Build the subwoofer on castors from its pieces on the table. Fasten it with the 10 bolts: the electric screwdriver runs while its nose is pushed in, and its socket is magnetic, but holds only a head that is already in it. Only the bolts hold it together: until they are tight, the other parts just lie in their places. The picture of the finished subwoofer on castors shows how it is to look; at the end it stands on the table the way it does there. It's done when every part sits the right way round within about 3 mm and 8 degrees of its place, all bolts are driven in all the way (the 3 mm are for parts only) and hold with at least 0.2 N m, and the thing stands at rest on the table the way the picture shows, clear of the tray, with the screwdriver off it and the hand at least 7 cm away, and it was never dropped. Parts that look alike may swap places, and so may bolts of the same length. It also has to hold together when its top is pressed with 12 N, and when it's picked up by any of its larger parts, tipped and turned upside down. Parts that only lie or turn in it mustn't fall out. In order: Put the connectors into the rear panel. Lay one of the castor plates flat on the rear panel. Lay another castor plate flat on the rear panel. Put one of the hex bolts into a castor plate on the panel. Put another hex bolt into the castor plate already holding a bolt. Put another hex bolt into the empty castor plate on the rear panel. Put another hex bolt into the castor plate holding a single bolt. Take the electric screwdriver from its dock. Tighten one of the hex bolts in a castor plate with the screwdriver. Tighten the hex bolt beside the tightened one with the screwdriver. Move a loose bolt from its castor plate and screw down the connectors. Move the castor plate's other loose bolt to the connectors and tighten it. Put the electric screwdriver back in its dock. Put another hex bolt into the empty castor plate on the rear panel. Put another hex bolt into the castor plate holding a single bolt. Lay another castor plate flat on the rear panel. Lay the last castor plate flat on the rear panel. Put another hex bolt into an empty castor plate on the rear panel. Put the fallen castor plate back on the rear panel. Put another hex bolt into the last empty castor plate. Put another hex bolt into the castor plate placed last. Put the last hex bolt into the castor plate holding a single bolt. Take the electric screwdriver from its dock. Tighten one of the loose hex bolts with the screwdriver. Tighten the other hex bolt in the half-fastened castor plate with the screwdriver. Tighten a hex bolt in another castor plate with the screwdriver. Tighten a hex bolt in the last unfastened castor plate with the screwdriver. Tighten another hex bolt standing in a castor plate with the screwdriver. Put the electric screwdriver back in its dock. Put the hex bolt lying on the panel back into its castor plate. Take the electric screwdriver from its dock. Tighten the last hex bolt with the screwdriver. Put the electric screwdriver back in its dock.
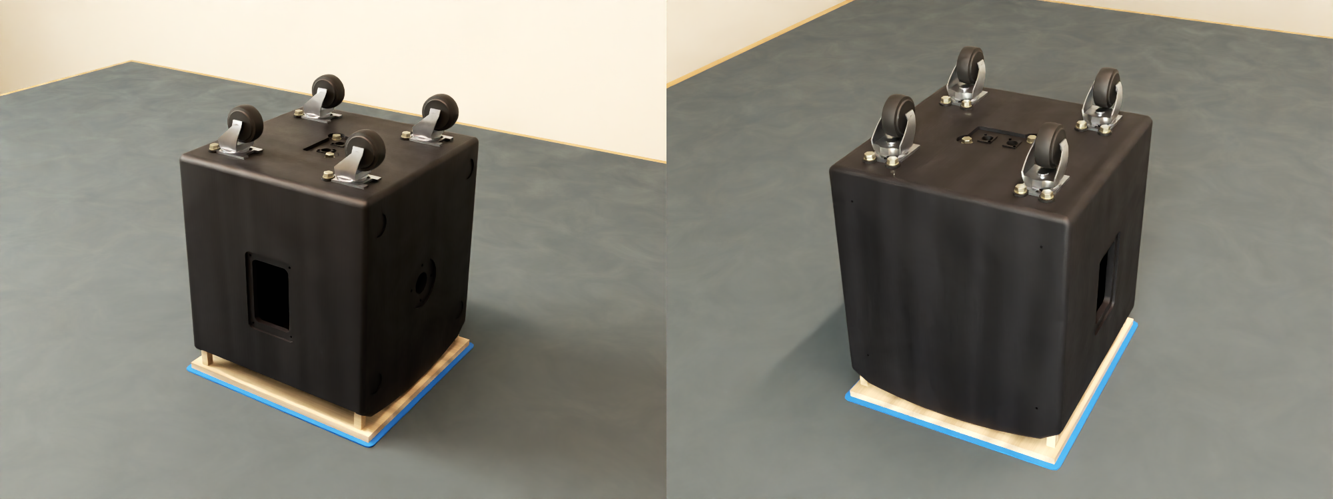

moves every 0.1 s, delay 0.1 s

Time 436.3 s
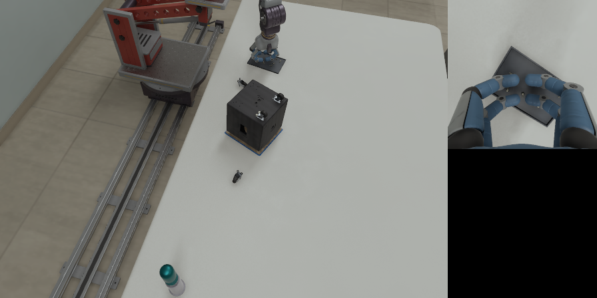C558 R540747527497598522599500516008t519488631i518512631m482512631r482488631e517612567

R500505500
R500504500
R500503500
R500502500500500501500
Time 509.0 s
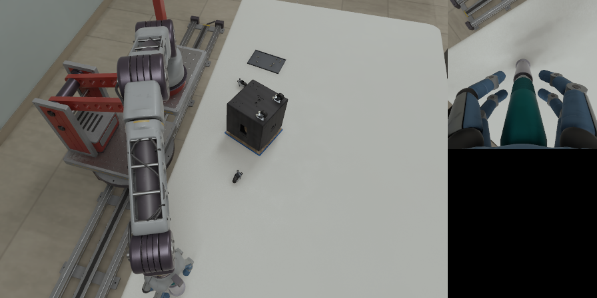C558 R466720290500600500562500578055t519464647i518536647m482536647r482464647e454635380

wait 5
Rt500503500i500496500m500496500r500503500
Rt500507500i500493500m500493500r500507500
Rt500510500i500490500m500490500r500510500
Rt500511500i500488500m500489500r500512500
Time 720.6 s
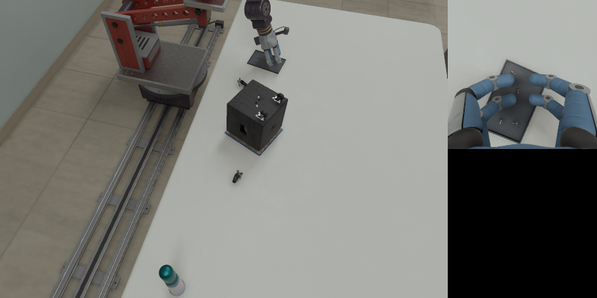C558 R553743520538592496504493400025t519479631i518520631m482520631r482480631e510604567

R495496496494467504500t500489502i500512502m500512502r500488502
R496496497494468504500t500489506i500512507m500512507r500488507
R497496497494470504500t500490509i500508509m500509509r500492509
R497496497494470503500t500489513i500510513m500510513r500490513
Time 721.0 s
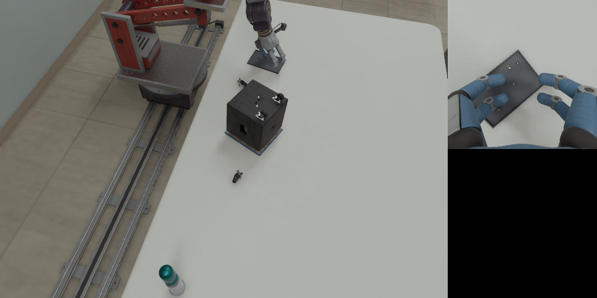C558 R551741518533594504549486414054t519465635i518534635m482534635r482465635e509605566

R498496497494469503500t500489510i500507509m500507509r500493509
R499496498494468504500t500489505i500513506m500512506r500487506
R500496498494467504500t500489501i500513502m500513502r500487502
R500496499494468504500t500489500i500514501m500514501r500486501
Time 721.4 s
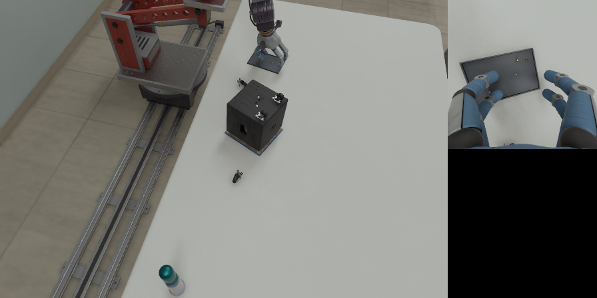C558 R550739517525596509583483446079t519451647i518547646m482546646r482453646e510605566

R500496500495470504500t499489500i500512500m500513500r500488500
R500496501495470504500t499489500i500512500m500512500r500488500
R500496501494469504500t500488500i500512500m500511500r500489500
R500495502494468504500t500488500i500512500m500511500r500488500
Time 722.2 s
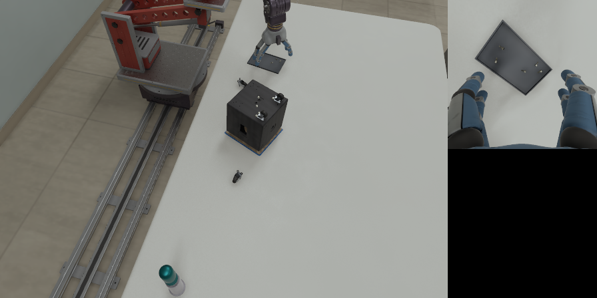C558 R549736519506600507593492536126t518427647i518574647m482574647r482426647e515604570

R500498504495474503500
R500498504496480502500
R500499503497486502500
R500499501498491501500
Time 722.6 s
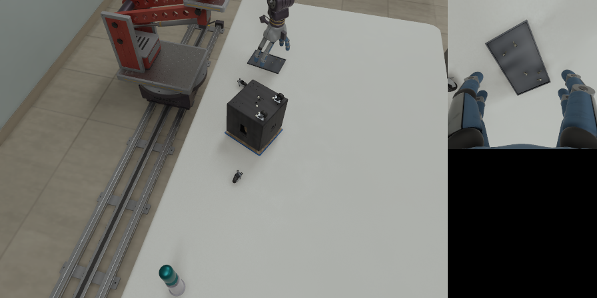C558 R549735520500600501575499566126t518426647i518574646m482574647r482426647e516602573

hold
R500500500500499500500
hold
hold
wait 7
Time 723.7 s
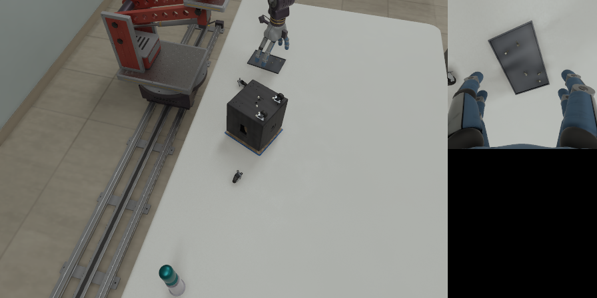C558 R549735520500600500571500571126t518426647i518574646m482574647r482426647e517601574

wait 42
R500500500500501500500t500502500i500498500m500498500r500502500
R500500501501504500500t500505500i500494500m500495500r500506500
R501501501501508500500t500508500i500491500m500492500r500509500
R502501502502516499500t500510500i500490500m500490500r500510500
R503502503502523499500t500510500i500490500m500489500r500510500
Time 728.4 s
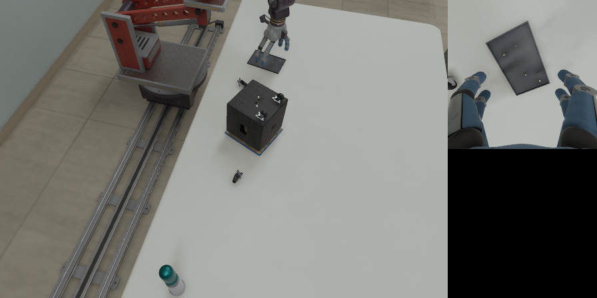C558 R549735521500600501576500564118t518433647i518566647m482567647r482433647e517601574

R504502504503528499500t500508500i500490500m500489500r500510500
R505503504504531498500t500506500i500489500m500489500r500511500
R504503503504531498500t500505500i500489500m500489500r500511500
R504502503503530498500t500506500i500489500m500489500r500511500
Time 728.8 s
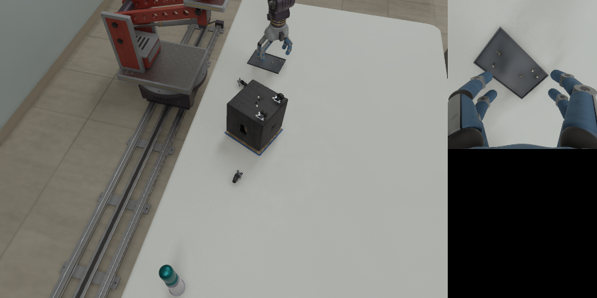C558 R551736522503600505596495528095t518443647i518554647m482554647r482446647e517602573

R504502503503531499500t500507499i500488495m500489496r500511496
R503502502504533498500t500508500i500488491m500489492r500511492
R504502501504533498500t500508500i500489488m500489488r500511488
R504502501504533498500t500509496i500490488m500490487r500510487
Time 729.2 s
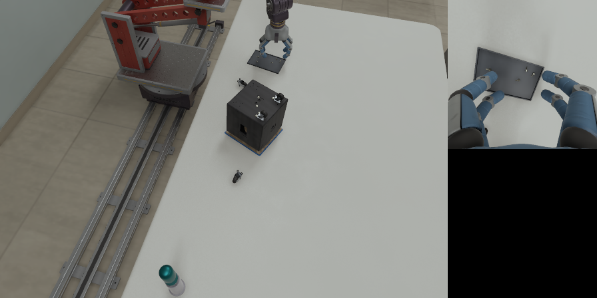C558 R552737524509599507598493482071t518452647i518538641m482539642r482461642e517603572

R504502501504533498500t500509492i500490492m500490491r500510491
R503502500504533498500t500509489i500490495m500490495r500510495
R503503499504533498500t500509488i500490499m500490499r500510499
R502504499504533499500t500509491i500490500m500490500r500510500
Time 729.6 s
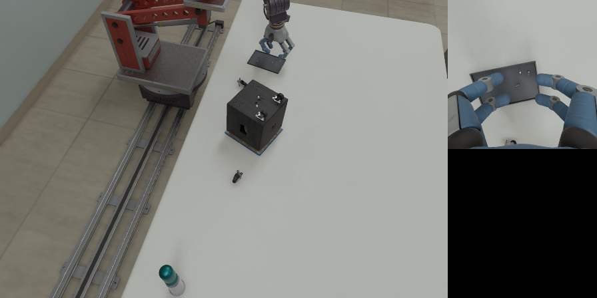C558 R554738524515599507578493438047t518464638i518526631m482527631r482473631e516603572

R501504499504533499500t500509495i500489500m500489500r500511500
R501503498503533498500t500507499i500489500m500489500r500511500
R501503497503531498500t500506500i500495500m500494500r500506500
R501503498503529498500t500506500i500496500m500495500r500505500
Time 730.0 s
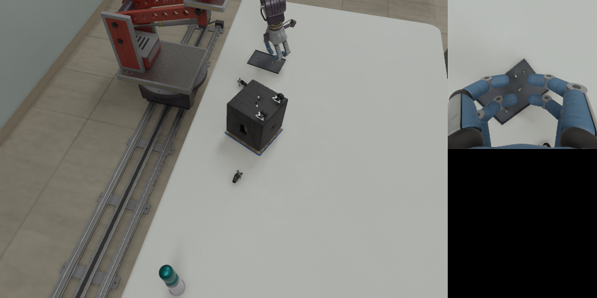C558 R555739523520598504540496409024t518474631i518514631m482515631r482485631e515603571

R500506498503525499500t500507500
R500508498502520499500t500509500
R501512499502513499500
R501513501501507500500t500506500
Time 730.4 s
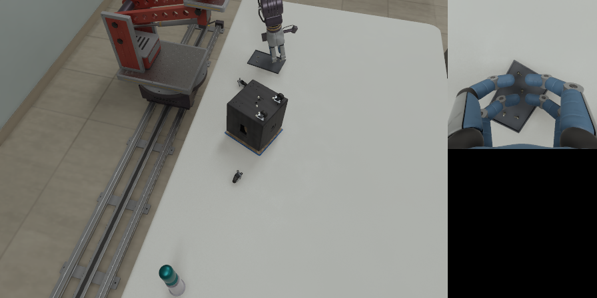C558 R555742522522597501508499400013t518483631i518512631m482512631r482488631e515604570

R501511501t500501499i500498499m500499499r500502499
R500507500t500503498i500494497m500494497r500506497
Rt500502500i500499500m500500499r500500499
Ri500501501m500501501r500498501
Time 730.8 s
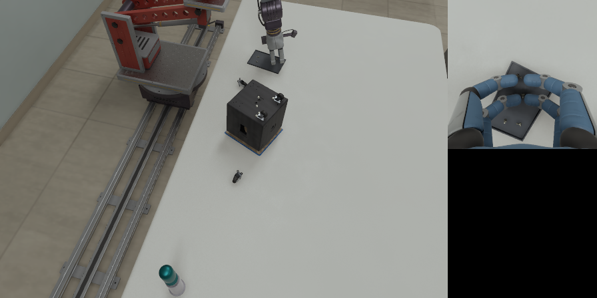C558 R555746522522598501504500400006t518487630i518509629m482509629r482491629e517606568

hold
Rm500502501r500498501
Ri500501500
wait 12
R500501500
R500503500
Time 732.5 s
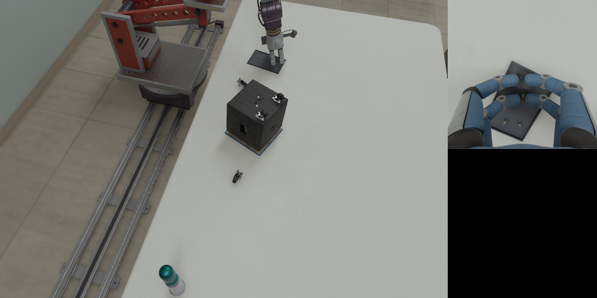C558 R555746522522598501504500400007t518488631i518511631m482512631r482488631e517606568

R500505500
R500505500
R500505500
R500505500
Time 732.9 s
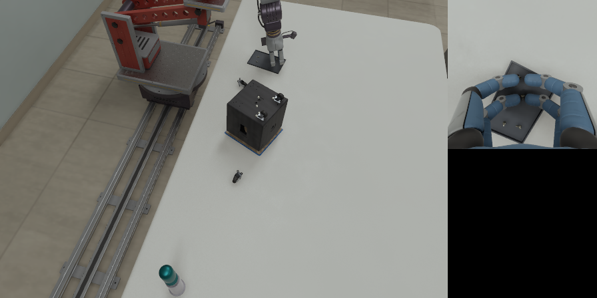C558 R555748522522598501504500400007t518488631i518511631m482512631r482488631e517607567

R500504500
R500502500
R500501500
R500501500
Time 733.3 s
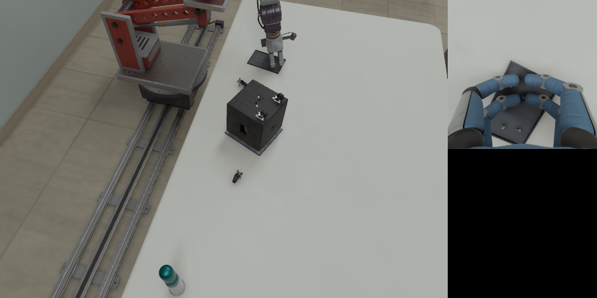C558 R555749522522598501504500400007t518488631i518511631m482512631r482488631e518608566

hold
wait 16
R500500500500499499500
hold
R500500500500499500500
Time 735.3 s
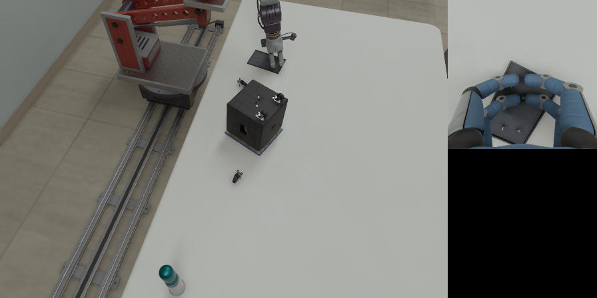C558 R556750522523597501505500400007t518488631i518511631m482512631r482488631e517608566

hold
hold
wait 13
Rt500503500i500498500m500497500r500503500
Rt500506500i500495500m500495500r500505500
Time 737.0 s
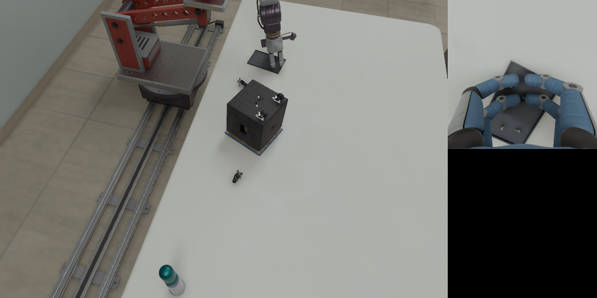C558 R556750522523597501506500400007t518488631i518511631m482512631r482488631e517608566

Rm500495500r500505500
Rt500505500i500495500m500495500r500505500
Rt500500499i500499499m500498499r500502499
Ri500499498m500498498r500502498
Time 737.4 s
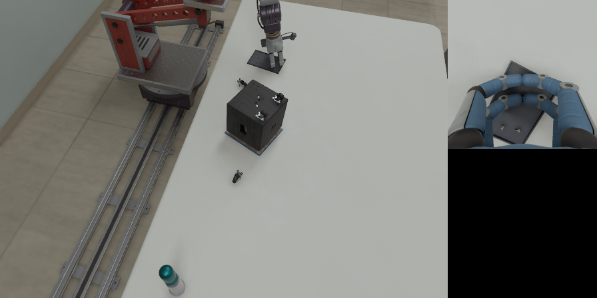C558 R555749522523597501506500400000t518494632i518507631m482509632r482491632e517608566

Ri500499498
Rt500500499
hold
hold
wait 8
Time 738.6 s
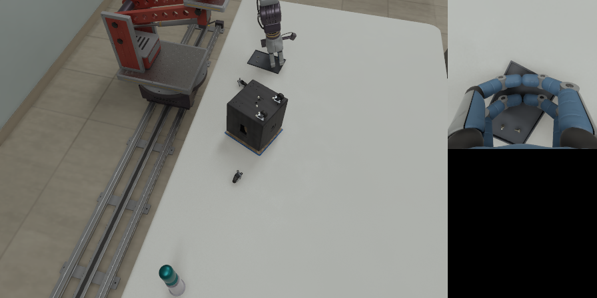C558 R556750522523597501506500400000t518493630i518507630m482509631r482491631e517608566

Rt500498500i500502500m500500499r500500499
Rt500496501i500504501m500502500r500498500
Ri500504501m500503500
Rr500498500
Rt500499500
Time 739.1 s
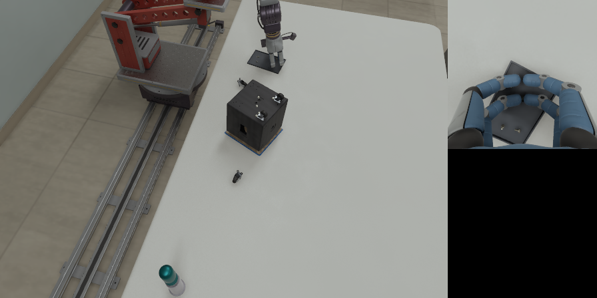C558 R556750522523597501506500400005t518489631i518510630m482510631r482490630e517608566

Rr500499500
hold
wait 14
R499500500500499499500
hold
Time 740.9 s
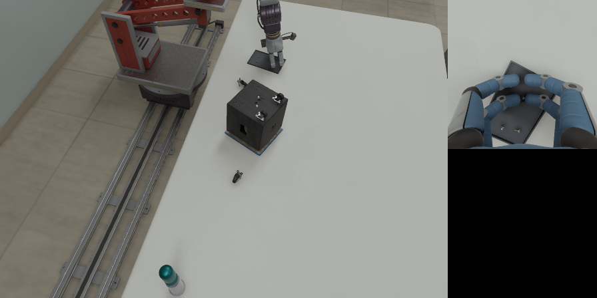C558 R556750522523597501506500400007t518489631i518511631m482512631r482489630e517608566

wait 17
Rt500501500i500499500m500499500r500501500
Rt500504500i500496500m500496500r500504500
Rt500505500i500495500m500495500r500505500
Rt500505500i500495500m500495500r500505500
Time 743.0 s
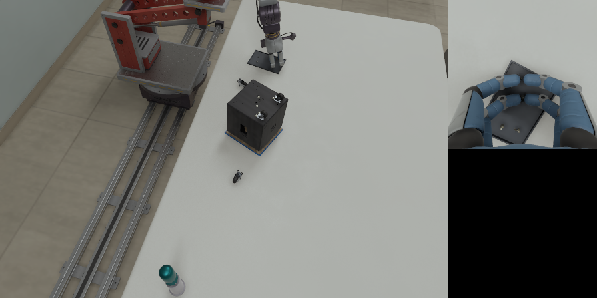C558 R555750522523597501507500400002t518491631i518509631m482510631r482490631e517608566

Rt500504500i500496500m500500499r500499500
Rt500500499i500499498m500497498r500502498
Ri500499498
hold
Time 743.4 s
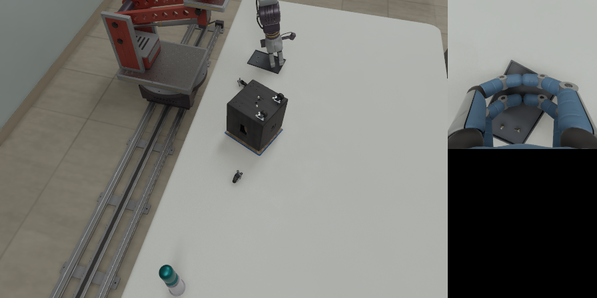C558 R555749522523597501507500400000t518493631i518507631m482509631r482491631e517608566

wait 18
Ri500498499r500504498
R500497500t500502499i500497499m500495498r500505498
R500494500i500496498m500495497
R500487499499501500500
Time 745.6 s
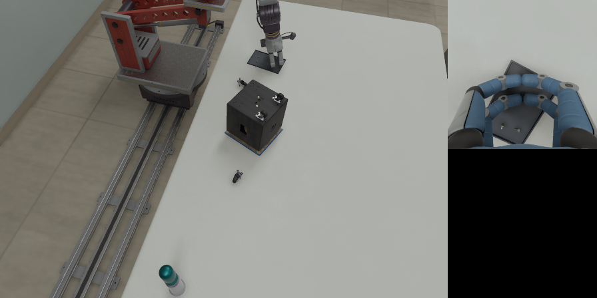C558 R555749522523597501507500400000t518493630i518506630m482509631r482491631e517608566

R500480496498503500500i500497498r500505497
R499473491495506499500
R498470485493509499500
R497469481490512498500
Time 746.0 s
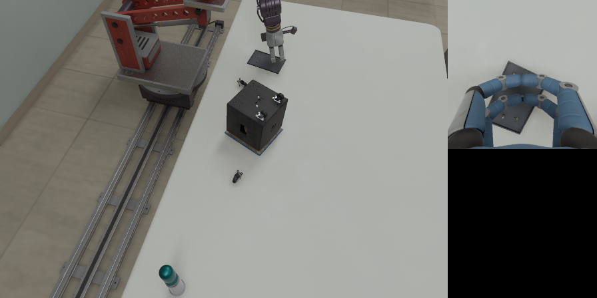C558 R555740519524597495500495400000t518493630i518506630m482509631r482491631e515603570

R497470477489514497500
R496469475488515496500
R495468474488516495500
R494467473487517494500
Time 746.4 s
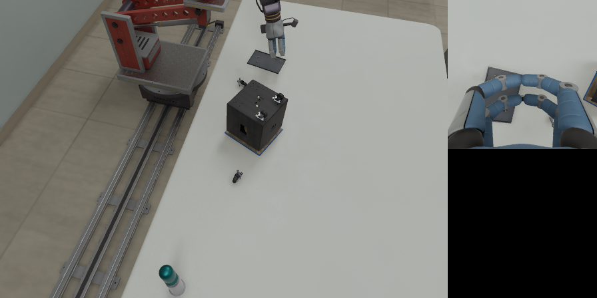C558 R554727509526593475480480404000t518493630i518506630m482509631r482491631e510596578

R495468472487517493500
R496473469488517492500
R497479466489517491500
R496484464490516491500
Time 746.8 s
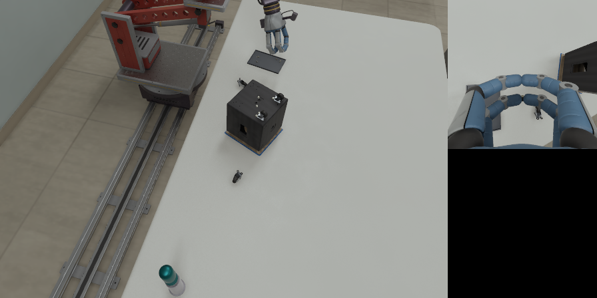C558 R552714496527584453455468417000t518493630i518506630m482509631r482491631e507592583

R496486462489516491500
R495488460489516490500
R495488458489515488500
R495487458490514488500
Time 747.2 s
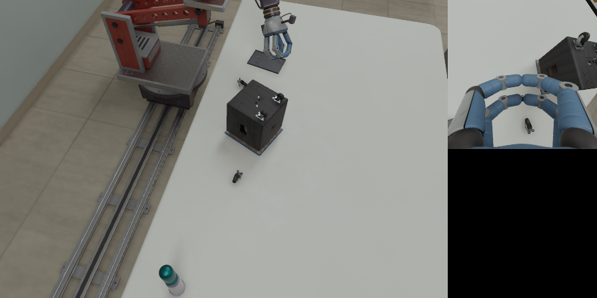C558 R550708479525572435432465435000t518493630i518506630m482509631r482491631e507594580

R494486460489514488500
R494487461489514487500
R494488462489513486500
R494491462490511486500
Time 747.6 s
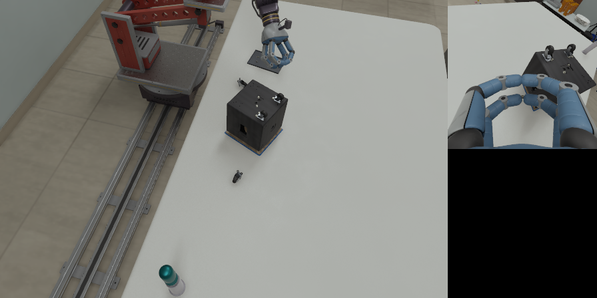C558 R548702462523557421415472455000t518493630i518506630m482509631r482491631e507598573

R493493464490510487500
R492495463490509487500
R491495462489509486500
R492498463490508486500
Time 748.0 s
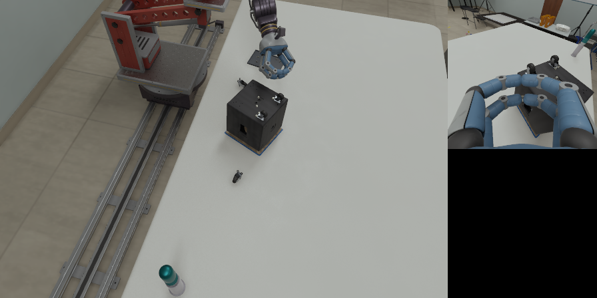C558 R545698446521541411406485471000t518493630i518506630m482509631r482491631e508605565

R495500468491507487500
R496500477493505490500
R497499485495503494500
R498498492497501497500
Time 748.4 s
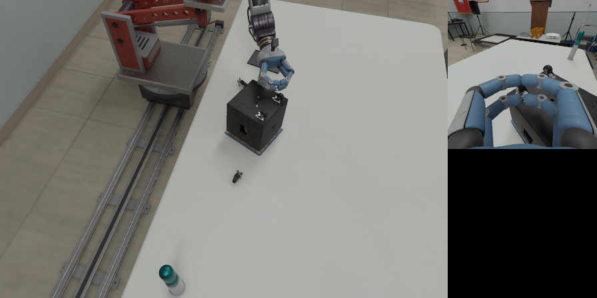C558 R543697434519528406402498480000t518493630i518506630m482509631r482491631e509614557

hold
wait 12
Rt500501499i500498499
R500502500m500496498r500504498
R500505501i500499499
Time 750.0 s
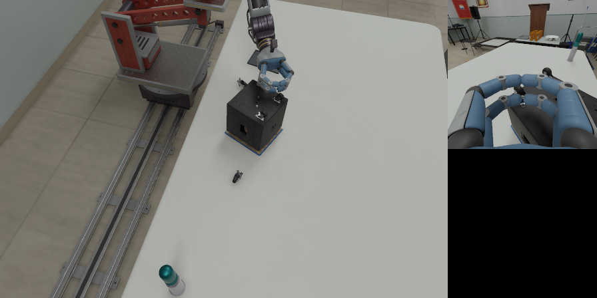C558 R543697432519526405402500480000t518493630i518506630m482509631r482491631e509615556

R500507501t500500499m500497498r500503498
R501507500i500499500
R501506500t500501500i500499500
R500504500t500501500m500497499r500503499
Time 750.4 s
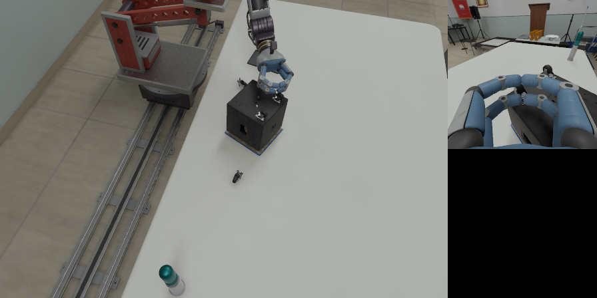C558 R543699432519526405402500480000t518492630i518506629m482509631r482491631e509616555

hold
hold
R500500500
hold
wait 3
